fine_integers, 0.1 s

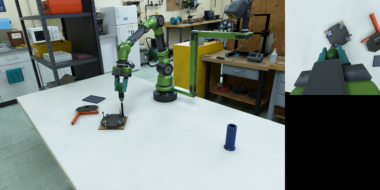R 402 65 198, 27 8 -96, 46 -89 6, 36. Camera 946 965 590, -56 -73 -38, -77 63 -6
40169,6477,19798,-30075,-7419,-4488,3599

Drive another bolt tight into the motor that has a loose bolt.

40170,6477,19398,-30074,-7423,-4475,0
